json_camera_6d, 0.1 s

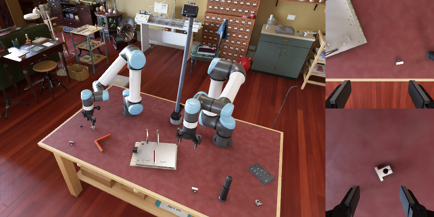R -583 101 1766, -11 74 67, 70 53 -47, 63. L 146 205 1278, -3 80 60, 91 27 -32, 85. Camera 1252, 2 -79 -61
{"right": {"position": [-0.583, 0.101, 1.766], "rotation": [0.701, -0.419, 0.577, 0.704, 0.532, -0.470], "gripper": 0.063}, "left": {"position": [0.146, 0.205, 1.278], "rotation": [0.423, -0.534, 0.732, 0.906, 0.272, -0.325], "gripper": 0.085}}

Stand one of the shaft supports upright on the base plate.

{"right": {"position": [-0.574, 0.104, 1.765], "rotation": [0.487, -0.551, 0.678, 0.853, 0.467, -0.233], "gripper": 0.055}, "left": {"position": [0.146, 0.205, 1.278], "rotation": [0.423, -0.534, 0.732, 0.906, 0.272, -0.325], "gripper": 0.085}}
